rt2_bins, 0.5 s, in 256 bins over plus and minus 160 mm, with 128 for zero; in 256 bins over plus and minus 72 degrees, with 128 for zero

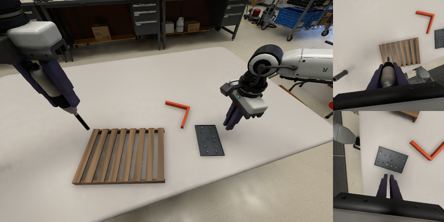R 459 -228 99, 0 0 -100, 98 20 0, 9. L 387 262 283, 0 0 -100, 0 -100 0, 36. Base. Head 1 48. Camera 149 2 517, 67 2 -74, 2 -100 0

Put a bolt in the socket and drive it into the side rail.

0 96 168 98 128 128 105 236 128 128 128 128 128 128 203 128 128 128 128 128
